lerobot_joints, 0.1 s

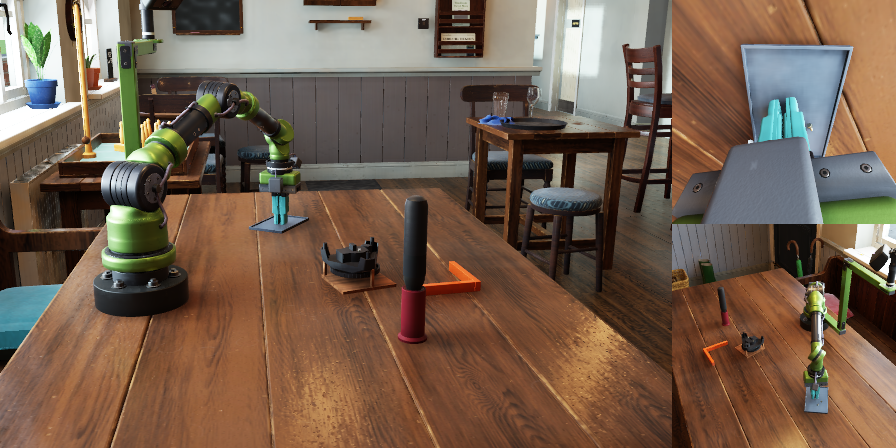R joints -58 60 4 55 -26 76 152, 283 499 19, 0 0 -100, -94 35 0, 6. Camera 201 -1313 489, 12 96 -26, 99 -12 0
{"j1.pos": -58.5, "j2.pos": 60.2, "j3.pos": 4.3, "j4.pos": 55.5, "j5.pos": -25.5, "j6.pos": 75.9, "j7.pos": 151.7, "grip.pos": 7}

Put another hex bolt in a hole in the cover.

{"j1.pos": -57.5, "j2.pos": 58.2, "j3.pos": 4.3, "j4.pos": 57.7, "j5.pos": -25.3, "j6.pos": 75.9, "j7.pos": 150.9, "grip.pos": 4}
